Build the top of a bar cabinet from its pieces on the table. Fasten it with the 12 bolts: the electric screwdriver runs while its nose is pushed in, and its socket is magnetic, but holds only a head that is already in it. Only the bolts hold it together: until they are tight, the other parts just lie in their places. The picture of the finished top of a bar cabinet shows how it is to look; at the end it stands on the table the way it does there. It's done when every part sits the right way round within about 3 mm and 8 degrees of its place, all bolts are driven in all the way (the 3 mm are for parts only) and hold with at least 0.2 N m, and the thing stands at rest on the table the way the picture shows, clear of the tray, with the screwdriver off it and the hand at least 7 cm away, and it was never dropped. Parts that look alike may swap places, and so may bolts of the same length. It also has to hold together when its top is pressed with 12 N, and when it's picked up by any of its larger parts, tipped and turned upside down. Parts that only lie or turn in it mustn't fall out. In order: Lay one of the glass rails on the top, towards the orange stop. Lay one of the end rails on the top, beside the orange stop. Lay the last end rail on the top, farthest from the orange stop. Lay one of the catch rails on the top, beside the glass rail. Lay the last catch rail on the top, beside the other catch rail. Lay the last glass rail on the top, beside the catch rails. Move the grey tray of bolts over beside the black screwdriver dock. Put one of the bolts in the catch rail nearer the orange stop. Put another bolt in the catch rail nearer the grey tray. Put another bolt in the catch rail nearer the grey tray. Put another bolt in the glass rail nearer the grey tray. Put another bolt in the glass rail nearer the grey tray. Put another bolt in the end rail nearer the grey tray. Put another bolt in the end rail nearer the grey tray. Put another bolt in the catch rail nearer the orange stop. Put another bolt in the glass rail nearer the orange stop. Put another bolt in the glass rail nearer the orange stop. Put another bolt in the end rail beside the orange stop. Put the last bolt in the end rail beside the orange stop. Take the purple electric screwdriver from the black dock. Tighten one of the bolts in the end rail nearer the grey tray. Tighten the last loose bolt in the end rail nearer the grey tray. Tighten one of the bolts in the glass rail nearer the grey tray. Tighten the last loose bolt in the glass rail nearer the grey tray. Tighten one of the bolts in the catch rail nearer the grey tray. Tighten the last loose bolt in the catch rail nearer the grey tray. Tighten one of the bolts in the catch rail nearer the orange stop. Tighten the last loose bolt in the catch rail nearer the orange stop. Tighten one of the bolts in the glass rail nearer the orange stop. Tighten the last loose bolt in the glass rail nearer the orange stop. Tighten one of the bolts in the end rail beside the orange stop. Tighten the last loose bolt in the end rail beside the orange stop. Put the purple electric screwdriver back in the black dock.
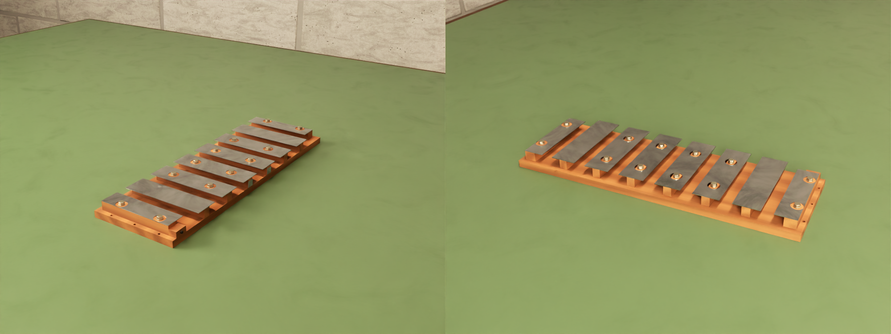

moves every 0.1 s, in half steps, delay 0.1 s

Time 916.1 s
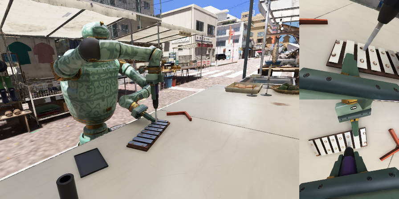C514 R505547447499600499543501590029e444485412 L500583460580547462457499410000e495549542

R527504487
R516502492
hold
hold
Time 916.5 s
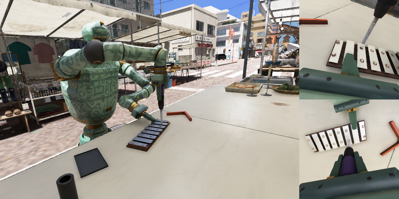C514 R510547445499600499544501590029e445487414 L500583460580547462457499410000e495549542

R502500499500502500500
hold
hold
hold
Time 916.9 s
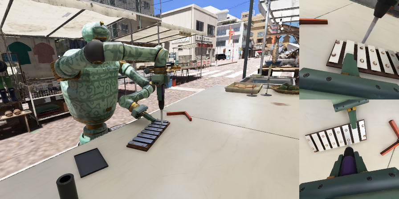C514 R510548445500600499545501590029e445487414 L500583460580547462457499410000e495549542

hold
hold
hold
hold
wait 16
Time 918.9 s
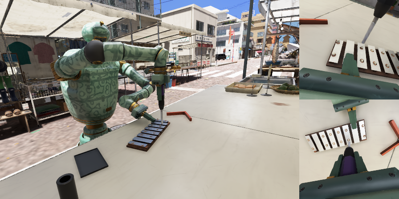C514 R510548445500600499544501590029e445487414 L500583460580547462457499410000e495549542

hold
R498500501
R496502500
R494502500502500499500
R491502504
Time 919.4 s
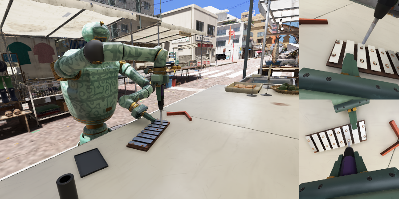C514 R509548445500600500544500590029e444487413 L500583460580547462457499410000e495549542

R491502504500498500500
R494502500
R497502499
hold
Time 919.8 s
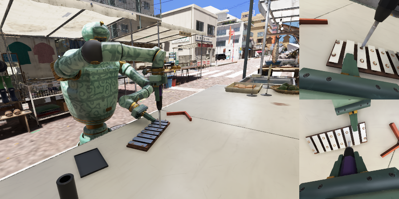C514 R507548445500600500544500590029e444487412 L500583460580547462457499410000e495549542

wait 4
R501502502
R501506502
R501508502
R502508499
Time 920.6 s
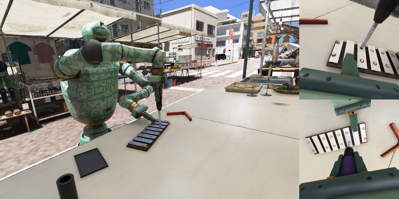C514 R507549446500600500544500590029e444487412 L500583460580547462457499410000e495549542

R502510499
hold
R502508499
R504510499
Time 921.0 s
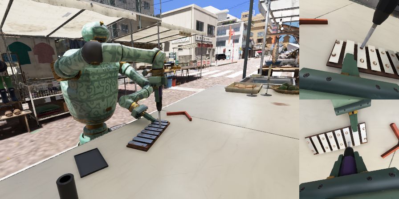C514 R507550446500600500544500590029e444487412 L500583460580547462457499410000e495549542

hold
R503506497
R503508497
hold
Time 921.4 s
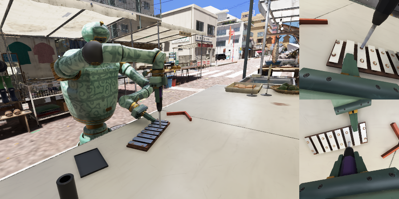C514 R507550446500600500544500590029e444488412 L500583460580547462457499410000e495549542

hold
R504508499
R502510499
hold
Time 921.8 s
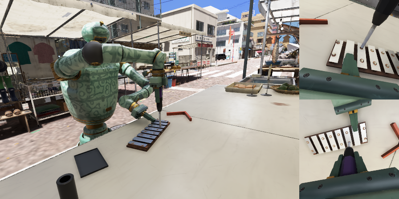C514 R507551446500600500544500590029e444488412 L500583460580547462457499410000e495549542

hold
hold
R502508499
hold
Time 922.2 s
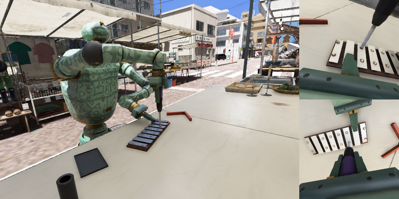C514 R507551446500600499544501590029e444488412 L500583460580547462457499410000e495549542

R502510499
hold
hold
hold
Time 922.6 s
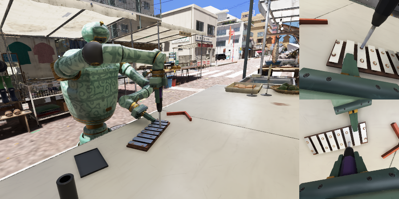C514 R507551446500600499544501590029e444488412 L500583460580547462457499410000e495549542

hold
hold
R502510499
hold
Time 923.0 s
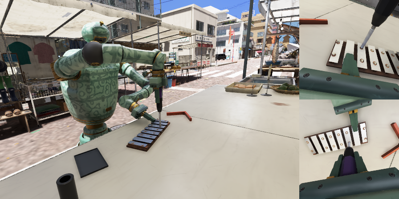C514 R507551446500600499544501590029e444488412 L500583460580547462457499410000e495549542

hold
hold
hold
hold
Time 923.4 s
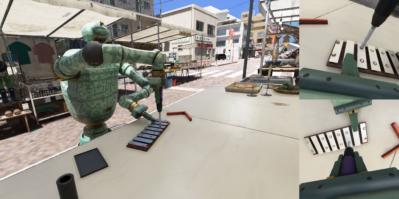C514 R507551446500600499544501590029e444488412 L500583460580547462457499410000e495549542

hold
R502510499
hold
hold
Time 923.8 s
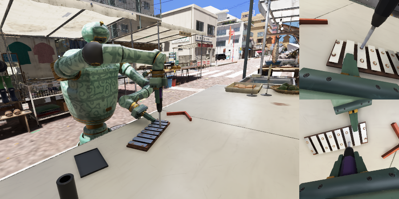C514 R507551446500600499544501590029e444488412 L500583460580547462457499410000e495549542

hold
hold
hold
hold
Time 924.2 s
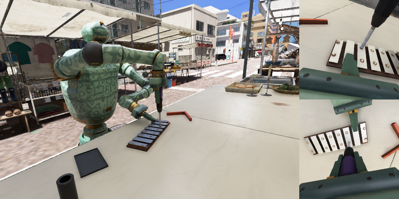C514 R507552446500600499544501590029e444488412 L500583460580547462457499410000e495549542

R502510499
hold
hold
hold
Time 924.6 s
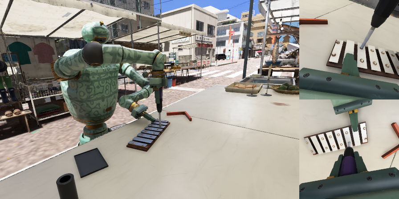C514 R507552446500600499544501590029e444489412 L500583460580547462457499410000e495549542

hold
hold
R502510499
hold
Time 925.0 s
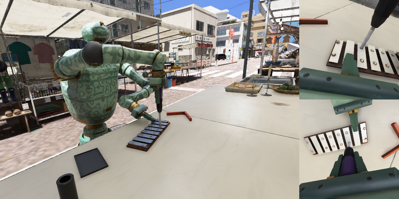C514 R507552446500600499544501590029e444489412 L500583460580547462457499410000e495549542

hold
hold
hold
hold
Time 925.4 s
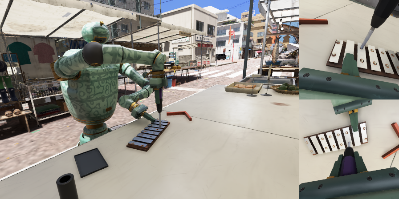C514 R507552446500600499544501590029e444489412 L500583460580547462457499410000e495549542

hold
R502510499
hold
hold
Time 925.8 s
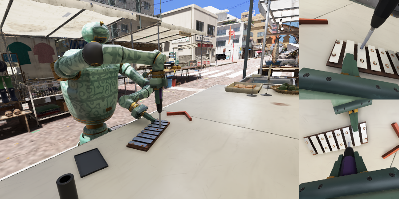C514 R507552446500600499544501590029e444489412 L500583460580547462457499410000e495549542

hold
hold
hold
R502510499
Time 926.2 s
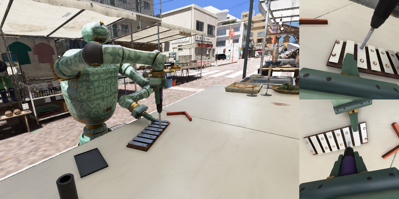C514 R507552446500600499544501590029e444489412 L500583460580547462457499410000e495549542

hold
hold
hold
hold
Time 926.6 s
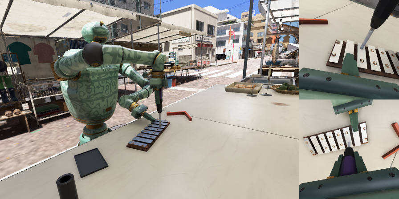C514 R507552446500600499543501590029e444489412 L500583460580547462457499410000e495549542

R502510499
hold
hold
hold
hold
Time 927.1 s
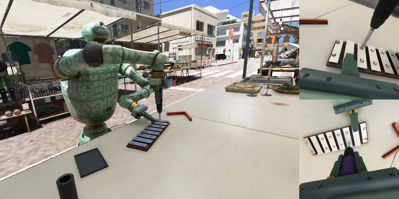C514 R507552446500600499544501590029e444489412 L500583460580547462457499410000e495549542

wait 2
Re500534489
R502508499
R503508497
R502502499502496499500 L501524502
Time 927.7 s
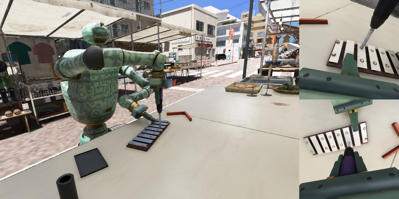C514 R507552446500600500544500590029e445493411 L500583460580547462457499410000e495549542

R502500499502494499500
R502496499
R503490501500496500500
R504480505
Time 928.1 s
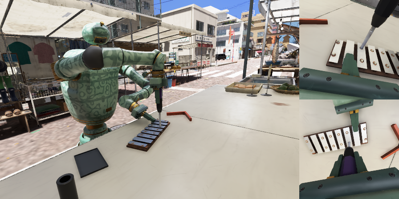C514 R507551446500600500540500591029e444492410 L500583460580547462457499410000e495549542

R508474510
R516482518500502500500
R522492530
R527500541500502500500
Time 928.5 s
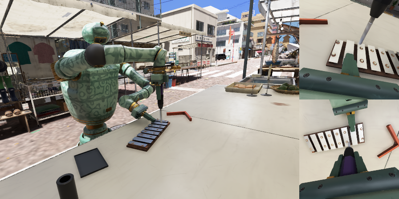C514 R510547449500600500541500591029e446490413 L500583460580547462457499410000e495549542

R530502544500504500500
R530504544500504500500
R528504543
R521502532502502499500
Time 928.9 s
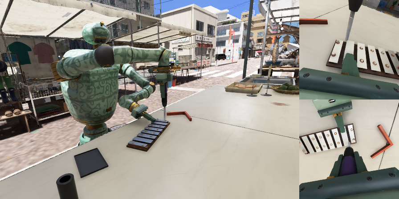C514 R517548460500600500543501590029e453491425 L500583460580547462457499410000e495549542

R515502522
R509500512
hold
hold
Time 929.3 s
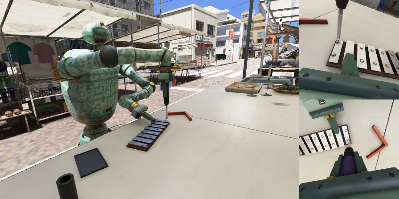C514 R518548463500600500543500590029e455492429 L500583460580547462457499410000e495549542

R501500497
hold
hold
hold
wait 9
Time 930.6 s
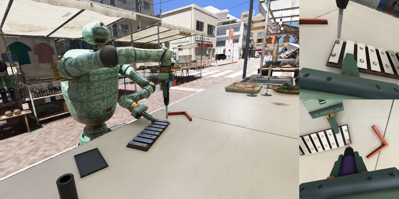C514 R518548463500600500543500590029e455492428 L500583460580547462457499410000e495549542

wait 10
R498500501498502501500
R494500502
R493500503
R492500501
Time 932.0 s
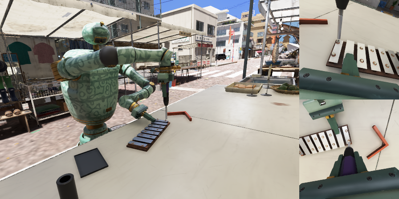C514 R518548463500600499544501590029e455491428 L500583460580547462457499410000e495549542

hold
hold
hold
hold
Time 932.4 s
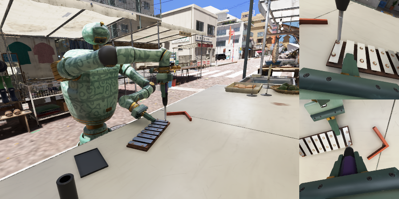C514 R516548464500600500544501590029e454491427 L500583460580547462457499410000e495549542

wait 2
R502502499
R502506499
R502508499
R500508500
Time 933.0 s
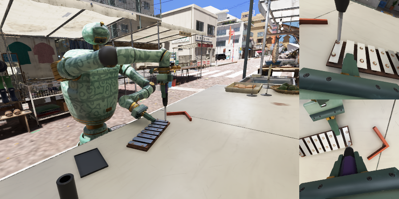C514 R517549464500600500544501590029e454491427 L500583460580547462457499410000e495549542

R500510500
R502510499
R503508501
R501508502
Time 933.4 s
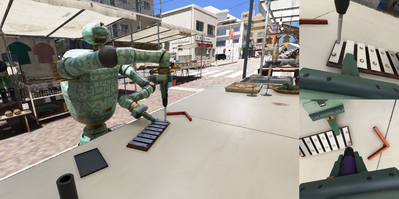C514 R516550464500600499544501590029e454492428 L500583460580547462457499410000e495549542

R501510502
R503508501
hold
R500508500
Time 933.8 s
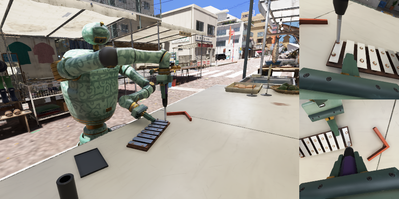C514 R516550464500600499544501590029e455492428 L500583460580547462457499410000e495549542

hold
R502508499
hold
R502510499
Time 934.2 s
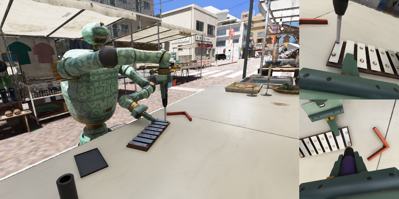C514 R516550464500600499544501590029e454492428 L500583460580547462457499410000e495549542

hold
hold
hold
R504510499
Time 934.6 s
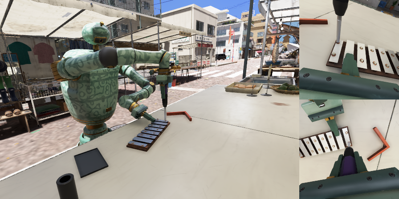C514 R516551464500600499544501590029e455492428 L500583460580547462457499410000e495549542

hold
hold
hold
R501510497
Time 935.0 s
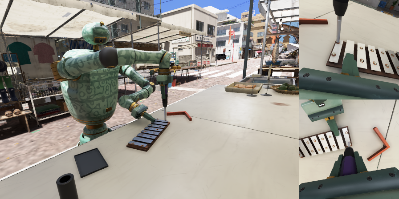C514 R516551464500600499544501590029e455492428 L500583460580547462457499410000e495549542

hold
hold
hold
hold
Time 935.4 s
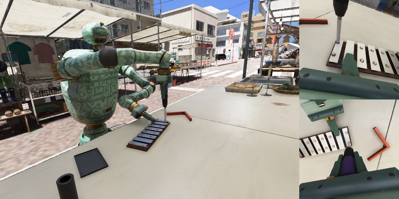C514 R516551464500600499544501590029e455492427 L500583460580547462457499410000e495549542

R502510499
hold
hold
hold
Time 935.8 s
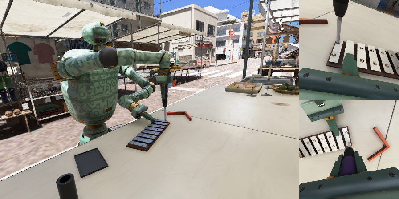C514 R516551464500600499544501590029e455492427 L500583460580547462457499410000e495549542

hold
R502510499
hold
hold
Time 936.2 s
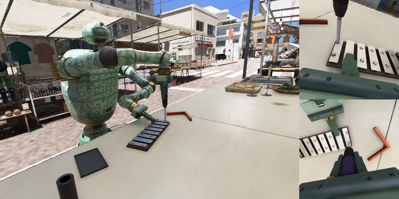C514 R516551464500600499544501590029e455493428 L500583460580547462457499410000e495549542

hold
R502510499
hold
hold
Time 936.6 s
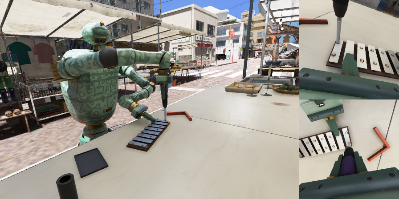C514 R516552464500600499544501590029e455493428 L500583460580547462457499410000e495549542

hold
R502510499
hold
hold
